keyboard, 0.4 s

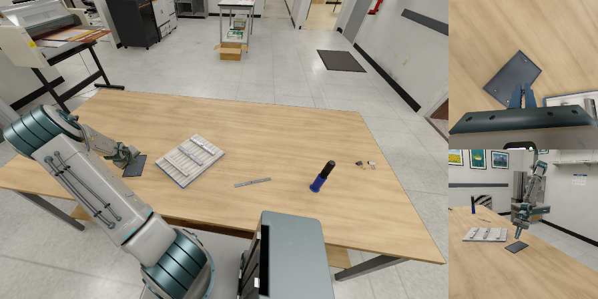R -466 720 598, -13 86 49, 63 -31 71, 6. Base. Head -80 47. Camera 785, 0 73 69, 100 0 0

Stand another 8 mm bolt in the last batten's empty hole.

> d45 r9 s2 i12 e24 j16 x6
